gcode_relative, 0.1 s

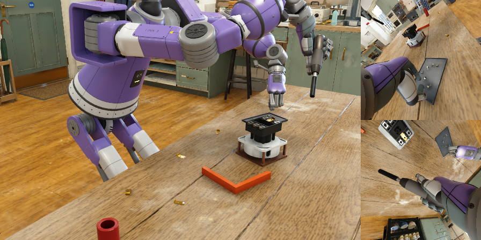R 668 122 1062, 94 5 -35, -33 46 -82, 0, tips 64 96 79, 21 38 83, 6 33 76, -11 31 69. L 419 336 793, 2 -2 -100, -45 89 -2, 5, tips 17 -32 106, 18 -62 108, 6 -43 74, -10 -41 66. Base. Camera 888 -944 1254, -54 77 -36, 82 57 0

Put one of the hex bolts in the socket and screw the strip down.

T2 G91 G1 X-1.2 Y-1.1 Z-5.0 A0.2 B0.1 C0.4 S4.9
